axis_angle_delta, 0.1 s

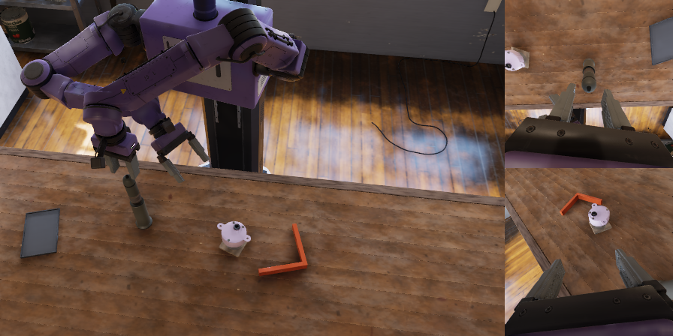R 359 63 898, 28 71 -64, 93 -37 0, 88. L 497 -46 1014, 0 0 -100, -2 -100 0, 46. Base. Camera 1067 488 1923, -58 -20 -79, -33 95 0

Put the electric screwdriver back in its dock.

right position: 0.0 0.0 0.0
left position: 0.0 -0.1 1.2; rotation: 0.38 0.93 -0.03 0.2
base: 0.0 0.0 0.0
